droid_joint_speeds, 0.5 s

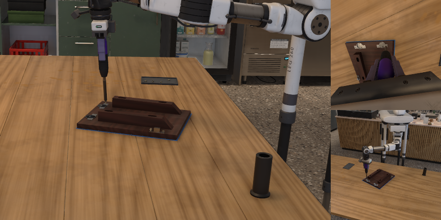R joints 11 96 89 62 81 94 139, 706 -436 189, -8 -1 -100, -54 -84 5, 31. Torso joints 629. Base. Camera 1482 1165 591, -51 -80 -31, -85 53 5

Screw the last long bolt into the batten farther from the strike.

[0.01, 0.00, 0.00, 0.00, 0.00, 0.00, 0.00, 1.00, 0.000, 0.000, 0.000, 0.000]
